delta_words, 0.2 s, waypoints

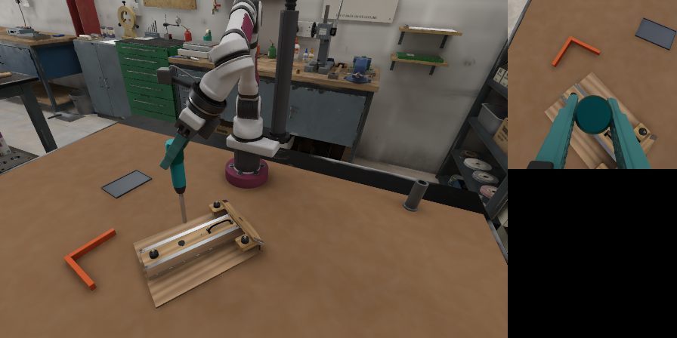R -162 287 467, -54 84 10, 22 3 98, 34. Camera 599, 2 55 83, 100 -4 0

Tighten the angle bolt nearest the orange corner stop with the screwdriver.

R left 17 down 26 near 4 tipaway 1 ccw 3 tipleft 1 close 9
